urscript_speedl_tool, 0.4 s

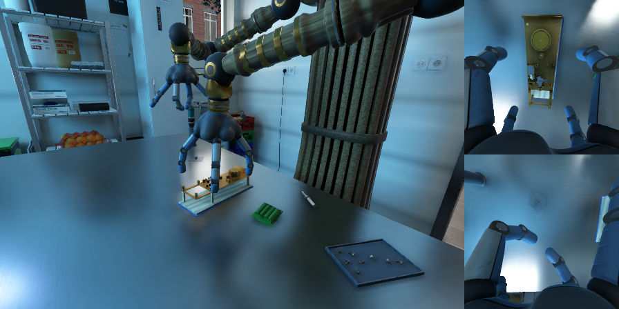R -200 107 916, 0 100 0, -18 0 -98, 30, tips 0 -25 163, 146 0 158, 0 24 163, -146 0 158. L -46 248 604, -5 100 8, 100 5 5, 180, tips 0 99 179, 100 0 179, 0 -100 180, -100 0 179. Base. Camera 345, 0 32 95, 100 -1 0

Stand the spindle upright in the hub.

speedl(in_tool([0.000, 0.000, 0.000, 0.00, 0.00, 0.00]), a=5) # right
rq_move(216) # right
set_thumb([0.000, 0.000, 0.000]) # right
set_index([0.000, 0.000, 0.000]) # right
set_middle([0.000, 0.000, 0.000]) # right
set_ring([0.000, 0.000, 0.000]) # right
speedl(in_tool([-0.019, 0.154, -0.086, -0.04, -0.06, 0.01]), a=5) # left
rq_move(50) # left
set_thumb([0.000, -0.018, 0.001]) # left
set_index([-0.026, 0.000, 0.000]) # left
set_middle([0.000, 0.025, 0.000]) # left
set_ring([0.026, 0.000, 0.000]) # left
set_base([0.000, 0.000, 0.000])
